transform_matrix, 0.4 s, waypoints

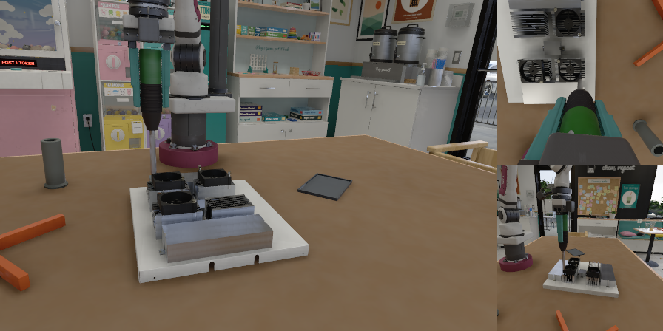R 315 -161 215, 0 0 -100, -20 -98 0, 37. Camera 949 -277 298, -85 43 -30, 43 90 5
matrix: 0.980 -0.201 0.000 0.315 -0.201 -0.980 -0.002 -0.161 0.001 0.002 -1.000 0.215; gripper: 0.037

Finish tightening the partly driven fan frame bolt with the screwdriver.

matrix: 0.980 -0.201 0.002 0.315 -0.201 -0.980 -0.002 -0.161 0.003 0.002 -1.000 0.212; gripper: 0.027
